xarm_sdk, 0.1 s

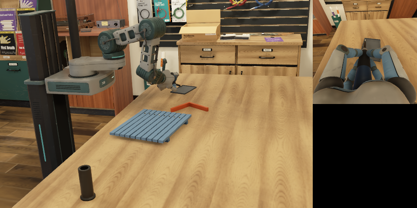R 449 271 836, 9 91 -40, 67 -35 -65, 24, tips 0 -22 155, 19 0 155, 0 21 155, -21 0 155. Base. Camera 994 -1666 1400, -30 90 -32, 95 30 -5
arm.set_servo_cartesian([449.0, 271.2, 835.5, -121.3, -40.2, 15.9])
arm.set_gripper_position(126)
arm.move_thumb(0.0, -21.7, 154.9)
arm.move_index(19.3, 0.0, 155.1)
arm.move_middle(0.0, 21.1, 155.4)
arm.move_ring(-21.1, 0.0, 155.4)
base.move(0.0, 0.0, 0.0)

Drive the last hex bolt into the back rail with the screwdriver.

arm.set_servo_cartesian([449.0, 272.1, 835.3, -121.3, -40.3, 15.9])
arm.set_gripper_position(49)
arm.move_thumb(-1.0, -3.6, 145.7)
arm.move_index(-8.8, 1.0, 137.9)
arm.move_middle(-5.0, -11.9, 133.4)
arm.move_ring(11.8, 1.0, 134.0)
base.move(-0.1, 0.0, 0.0)
